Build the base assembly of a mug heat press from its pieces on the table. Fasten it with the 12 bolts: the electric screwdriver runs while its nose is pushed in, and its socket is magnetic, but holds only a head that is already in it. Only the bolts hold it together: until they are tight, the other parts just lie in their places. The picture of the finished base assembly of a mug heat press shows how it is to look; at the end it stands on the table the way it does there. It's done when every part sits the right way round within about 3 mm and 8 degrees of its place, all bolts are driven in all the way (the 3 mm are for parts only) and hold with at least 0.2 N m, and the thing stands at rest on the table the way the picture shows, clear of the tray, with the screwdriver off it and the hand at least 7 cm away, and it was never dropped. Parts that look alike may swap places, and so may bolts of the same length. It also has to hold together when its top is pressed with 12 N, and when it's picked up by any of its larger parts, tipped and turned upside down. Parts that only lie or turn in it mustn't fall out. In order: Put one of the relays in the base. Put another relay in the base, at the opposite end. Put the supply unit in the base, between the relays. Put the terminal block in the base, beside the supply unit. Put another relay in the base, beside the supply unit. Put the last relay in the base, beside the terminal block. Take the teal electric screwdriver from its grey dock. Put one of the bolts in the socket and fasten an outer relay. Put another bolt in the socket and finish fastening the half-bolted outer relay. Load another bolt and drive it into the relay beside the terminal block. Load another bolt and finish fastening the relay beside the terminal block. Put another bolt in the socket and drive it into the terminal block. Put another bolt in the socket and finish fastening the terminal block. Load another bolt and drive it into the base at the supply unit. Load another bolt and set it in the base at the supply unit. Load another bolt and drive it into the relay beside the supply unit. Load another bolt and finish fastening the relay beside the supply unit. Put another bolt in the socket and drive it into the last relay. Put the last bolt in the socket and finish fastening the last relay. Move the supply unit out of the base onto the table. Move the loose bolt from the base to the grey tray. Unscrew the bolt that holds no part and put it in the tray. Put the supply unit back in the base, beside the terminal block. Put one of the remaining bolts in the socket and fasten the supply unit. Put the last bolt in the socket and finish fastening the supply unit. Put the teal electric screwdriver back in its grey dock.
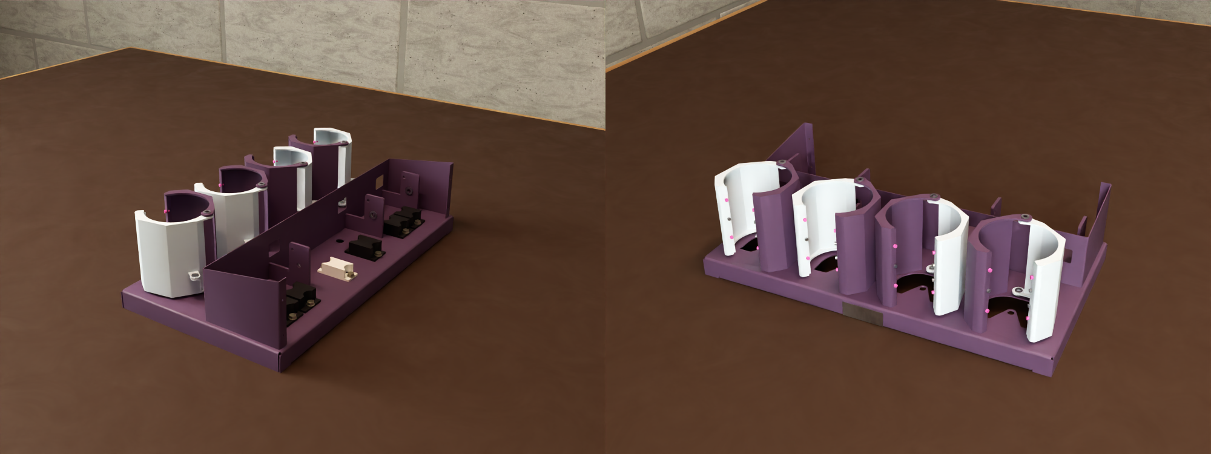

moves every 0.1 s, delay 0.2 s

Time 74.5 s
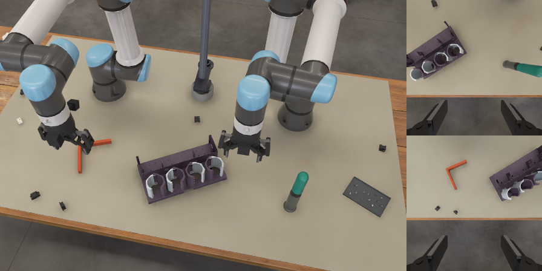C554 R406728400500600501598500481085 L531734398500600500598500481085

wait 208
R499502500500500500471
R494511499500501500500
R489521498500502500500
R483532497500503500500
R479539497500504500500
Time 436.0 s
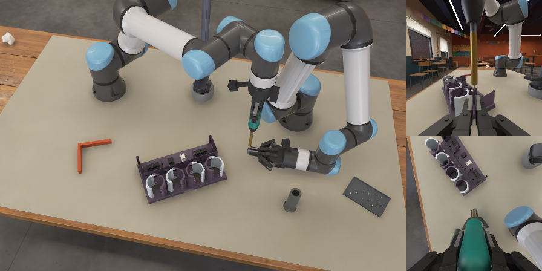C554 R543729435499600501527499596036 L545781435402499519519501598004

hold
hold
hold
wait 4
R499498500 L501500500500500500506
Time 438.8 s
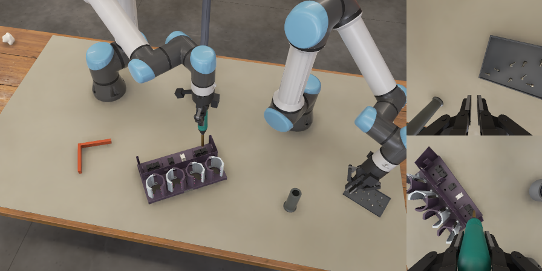C554 R501760456500600501527499596036 L636796405468594489584523451010

L515520495495509489500
L505517498
L501510499
L500504500500500499500
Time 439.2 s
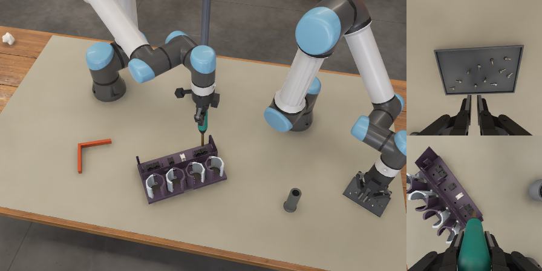C554 R501760456500600501527499596036 L647804401485598484574500433010

hold
hold
hold
hold
hold
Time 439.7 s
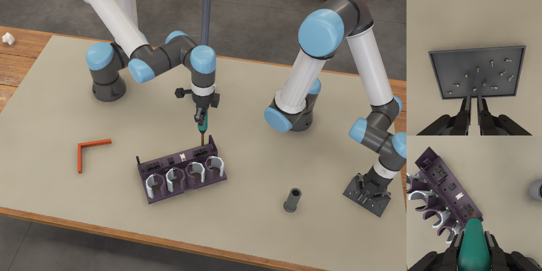C554 R501760456499600501527499596036 L647806401487598484574499433010

hold
hold
hold
hold
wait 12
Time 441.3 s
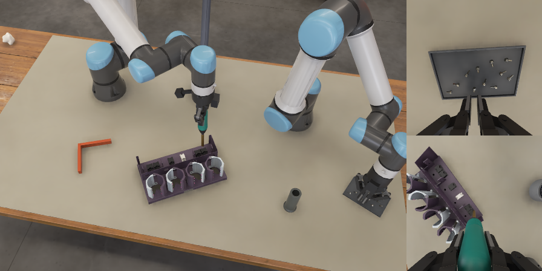C554 R501760456499600501527499596036 L647806401487598484574499433010

hold
hold
hold
hold
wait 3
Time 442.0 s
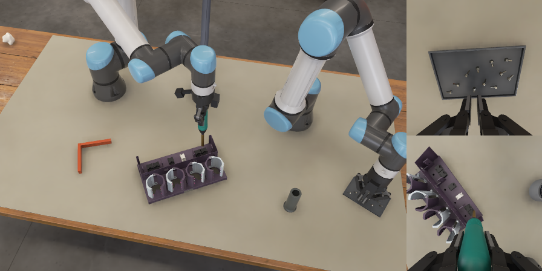C554 R501760456499600501527499596036 L647806401487598484574499433010

hold
hold
hold
hold
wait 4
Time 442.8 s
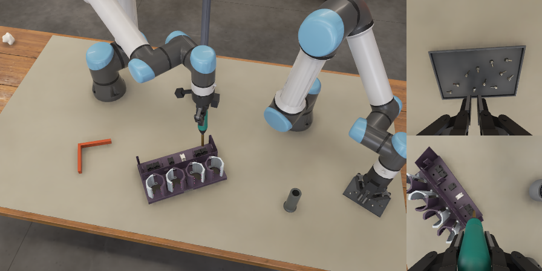C554 R501760456499600501527499596036 L647806401487598484574499433010

hold
hold
hold
hold
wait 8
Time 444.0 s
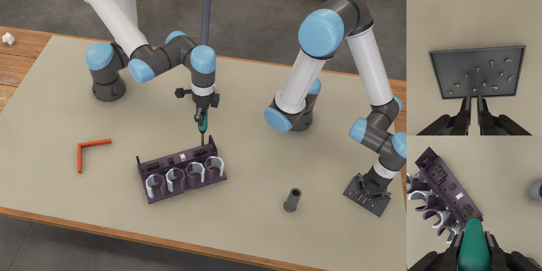C554 R501760456499600501527499596036 L647806401487598484574499433010

hold
hold
hold
hold
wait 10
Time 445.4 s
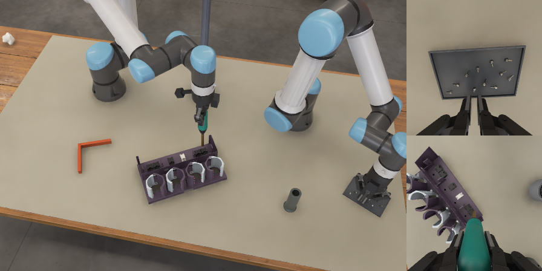C554 R501760456499600501527499596036 L647806401487598484574499433010

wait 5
R500500499 L500501500500501500500
R501503499 L500504500500504500500
R501505499 L500506500500506500500
R500504500 L500506500
R500503500 L500505501
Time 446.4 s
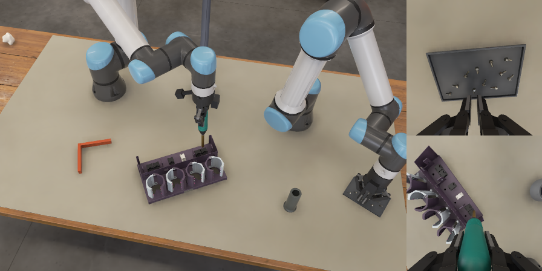C554 R501761456499600501527499596036 L647807401486598485571499430010

R501501500 L500503501
R502500499 L500501500500500500503
R500500498 L500500500500500500503
R498500499 L500500500500500500496
